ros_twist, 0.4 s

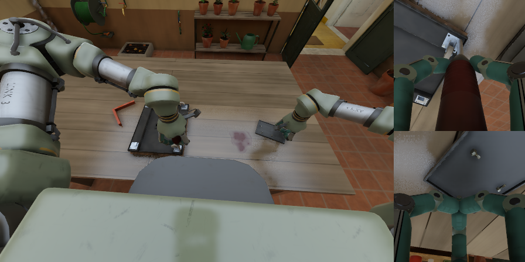R 472 -421 787, 6 -16 -99, 99 -14 9, 0, tips 0 -9 131, 7 4 131, -7 4 130. L 332 99 911, 1 -1 -100, -52 -85 0, 25, tips 0 22 145, 15 -11 145, -18 -8 145. Base. Camera 94 3 1362, 53 4 -85, 7 -100 0

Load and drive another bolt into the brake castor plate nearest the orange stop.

right_twist: {linear: {x: 0.000, y: 0.000, z: 0.000}, angular: {x: 0.00, y: 0.00, z: 0.00}}
right_gripper: {position: 0.000}
right_thumb: {thumb_x: 0.000, thumb_y: 0.000, thumb_z: 0.000}
right_index: {index_x: 0.000, index_y: 0.000, index_z: 0.000}
right_middle: {middle_x: 0.000, middle_y: 0.000, middle_z: 0.000}
left_twist: {linear: {x: 0.000, y: -0.002, z: -0.010}, angular: {x: 0.00, y: 0.00, z: 0.00}}
left_gripper: {position: 0.010}
left_thumb: {thumb_x: 0.000, thumb_y: 0.000, thumb_z: 0.000}
left_index: {index_x: 0.000, index_y: 0.000, index_z: 0.000}
left_middle: {middle_x: 0.000, middle_y: 0.000, middle_z: 0.000}
cmd_vel: {linear: {x: 0.000, y: 0.000}, angular: {z: 0.000}}
